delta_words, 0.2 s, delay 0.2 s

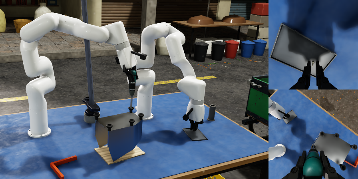R 16 504 1597, 35 92 -15, -42 1 -91, 34. L 395 844 1752, 1 100 0, -69 0 72, 13. Camera 882, 2 34 94, 100 -5 0

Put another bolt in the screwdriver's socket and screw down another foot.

R left 2 near 1 tipaway 0 close 34 L right 9 up 3 away 8 tipaway 0
